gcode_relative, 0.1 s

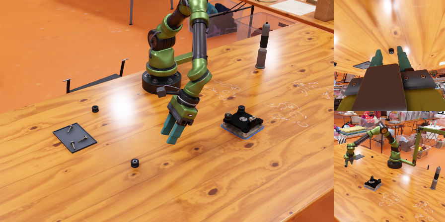R 414 -265 91, -12 -41 -90, 97 -25 -1, 40. Camera 1199 -852 815, -68 50 -54, 59 81 1

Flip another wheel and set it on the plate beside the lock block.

G91 G1 X-5.7 Y-20.3 Z-6.8 A-3.5 B0.9 C-0.1 S44.5
